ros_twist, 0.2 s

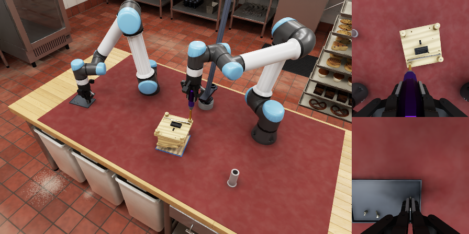R 402 -676 28, -1 1 -100, -20 98 1, 2. L 303 40 306, 0 -2 -100, 0 -100 2, 30. Camera 1221 484 1143, -62 -36 -70, -52 86 2

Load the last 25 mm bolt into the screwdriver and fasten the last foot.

right_twist: {linear: {x: 0.000, y: 0.000, z: 0.000}, angular: {x: 0.00, y: 0.00, z: 0.00}}
right_gripper: {position: 0.000}
left_twist: {linear: {x: 0.000, y: 0.000, z: 0.002}, angular: {x: 0.00, y: 0.00, z: 0.00}}
left_gripper: {position: 0.020}
